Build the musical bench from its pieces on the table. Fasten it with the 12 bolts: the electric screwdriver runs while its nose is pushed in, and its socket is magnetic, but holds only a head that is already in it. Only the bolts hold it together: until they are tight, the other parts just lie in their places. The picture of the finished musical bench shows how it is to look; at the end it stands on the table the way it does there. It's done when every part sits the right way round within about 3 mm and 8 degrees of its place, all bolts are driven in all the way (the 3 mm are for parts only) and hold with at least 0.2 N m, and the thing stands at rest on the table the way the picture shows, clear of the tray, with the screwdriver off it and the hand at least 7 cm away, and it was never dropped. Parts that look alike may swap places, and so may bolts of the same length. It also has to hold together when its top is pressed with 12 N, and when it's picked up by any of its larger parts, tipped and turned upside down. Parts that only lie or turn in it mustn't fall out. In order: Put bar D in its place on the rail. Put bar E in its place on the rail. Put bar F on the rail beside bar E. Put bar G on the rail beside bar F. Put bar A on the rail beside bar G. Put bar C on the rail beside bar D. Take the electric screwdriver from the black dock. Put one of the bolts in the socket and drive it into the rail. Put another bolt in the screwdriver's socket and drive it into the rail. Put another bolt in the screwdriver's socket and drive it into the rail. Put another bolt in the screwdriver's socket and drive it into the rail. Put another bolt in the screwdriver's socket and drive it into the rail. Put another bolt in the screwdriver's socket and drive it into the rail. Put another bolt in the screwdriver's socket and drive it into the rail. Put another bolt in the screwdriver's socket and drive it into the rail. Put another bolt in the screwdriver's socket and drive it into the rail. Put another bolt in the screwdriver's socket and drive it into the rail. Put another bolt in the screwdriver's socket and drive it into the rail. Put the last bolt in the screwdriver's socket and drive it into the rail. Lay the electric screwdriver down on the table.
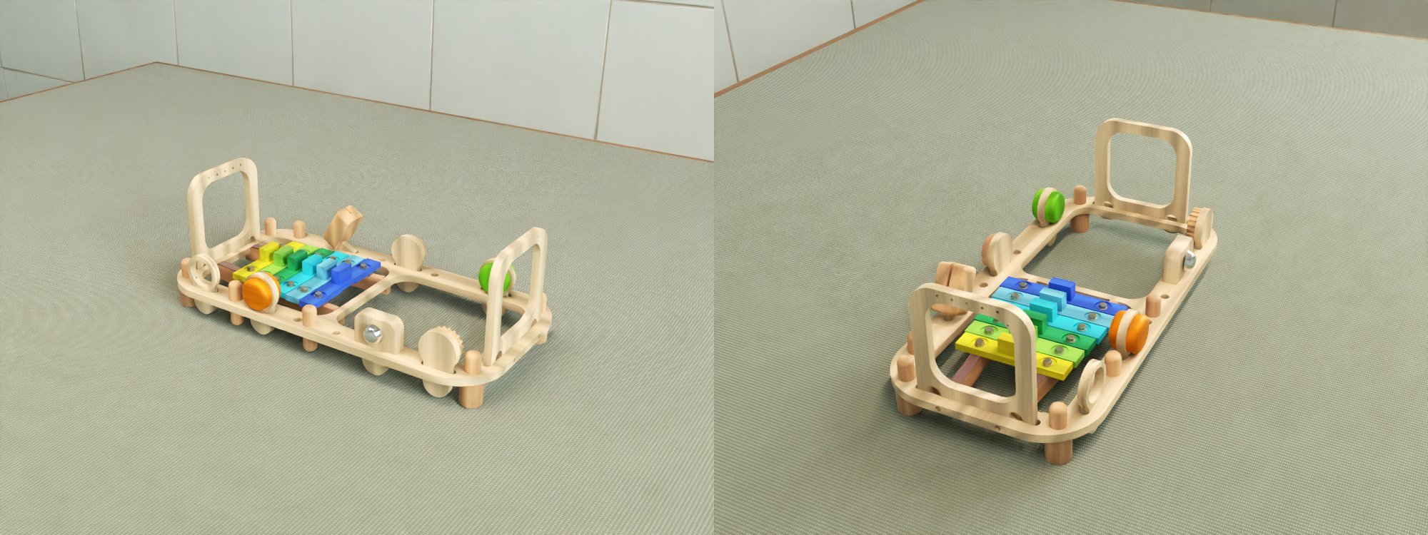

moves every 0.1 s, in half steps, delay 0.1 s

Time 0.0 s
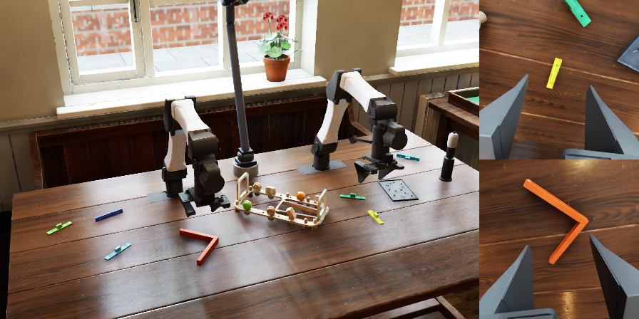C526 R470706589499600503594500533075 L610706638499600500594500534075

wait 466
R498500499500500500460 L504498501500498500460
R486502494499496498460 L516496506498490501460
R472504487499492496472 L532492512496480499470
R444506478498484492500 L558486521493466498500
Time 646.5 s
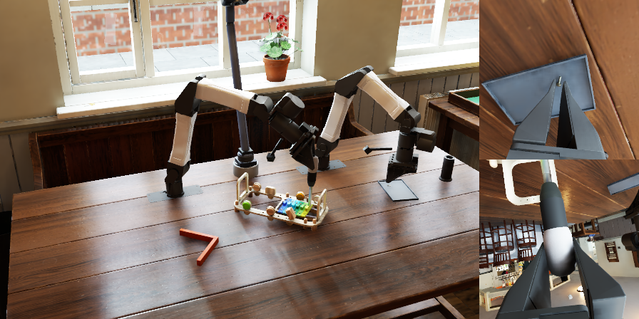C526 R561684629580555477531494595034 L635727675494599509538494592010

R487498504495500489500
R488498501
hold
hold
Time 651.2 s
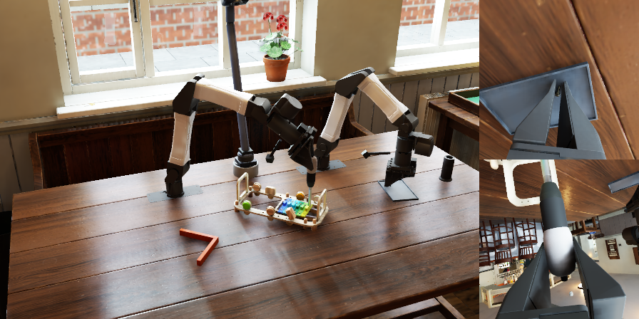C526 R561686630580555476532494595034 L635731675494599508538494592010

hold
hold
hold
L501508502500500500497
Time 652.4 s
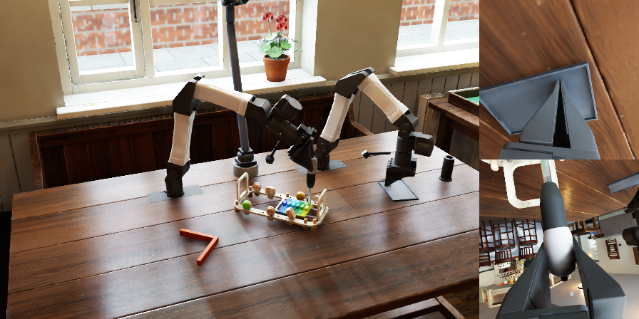C526 R561687630580555476532494594034 L635731675494599508538494592002

hold
hold
hold
hold
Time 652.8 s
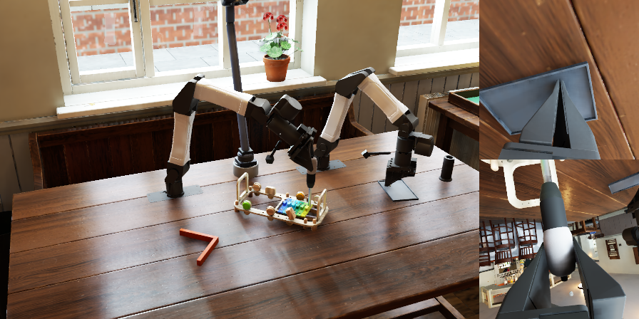C526 R561687630580555476532494595034 L635731675494599509538494592002

R419638521
hold
hold
hold
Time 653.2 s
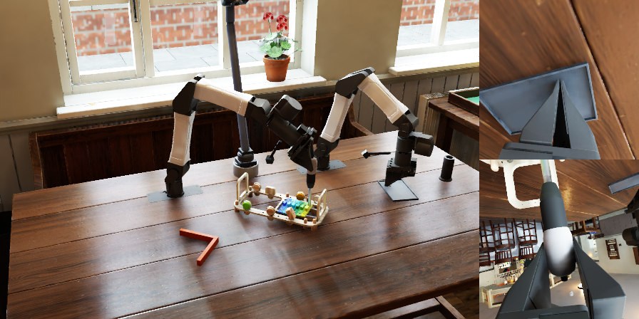C526 R561687630580555476532494594034 L635731675494599509538494592002

R419638521
hold
hold
hold
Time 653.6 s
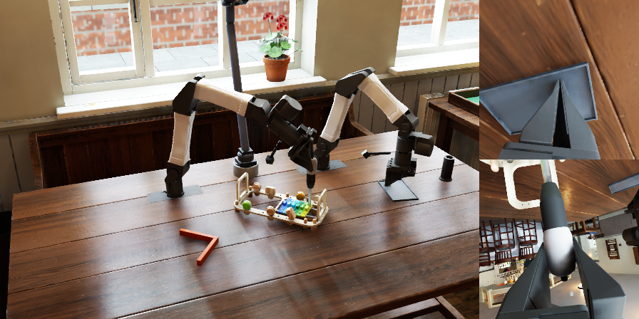C526 R561687630580555476532494594034 L635731675494599509538494592002

hold
hold
hold
hold
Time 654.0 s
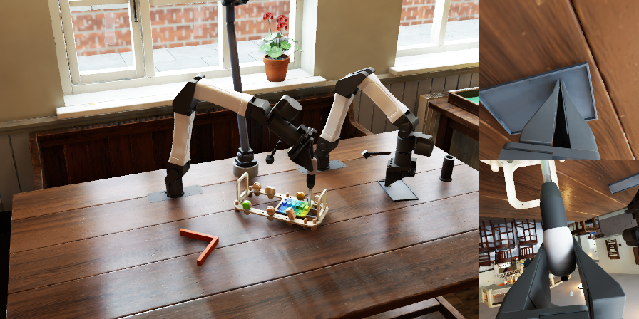C526 R561687630580555476532494595034 L635731675494599509538494592002

R418638519
hold
hold
hold
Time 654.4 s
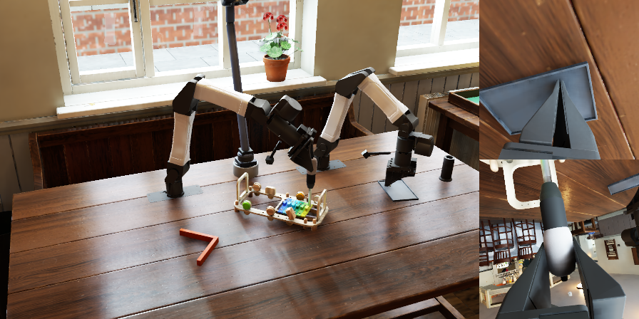C526 R561687630580555477532495595034 L635731675494599509538494592002

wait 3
R420632520 L501504502
R428622518514502552500 L500496500500500500500
R437608513513504546500 L502492499
R449592510511502539500 L504490501
R460572505509502531500 L503492497
R471552506506502523500
R481532505504502515500
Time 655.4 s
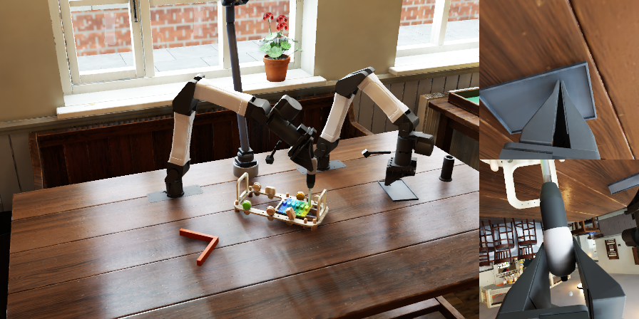C526 R561686630580555476532494595034 L634730675494599509538494592002

R489518505500502508500
R494506510493500504500
R497504519486500502500
R495504528479500500500
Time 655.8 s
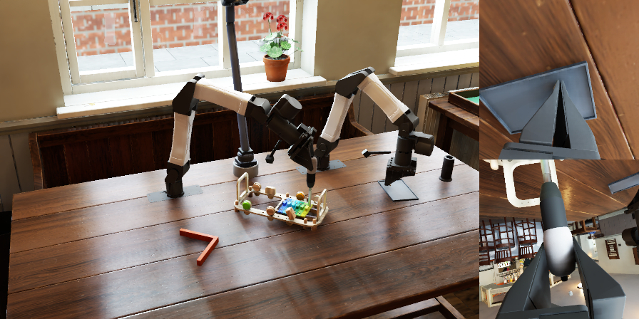C526 R561685630580554475532495595034 L634730675494599509538494592002

R495502535475500499500
R496502537473500499500 L501492498498502499500
R496504538472500497500 L495480491496508501500
R496504538472500495500 L487466483493516504500
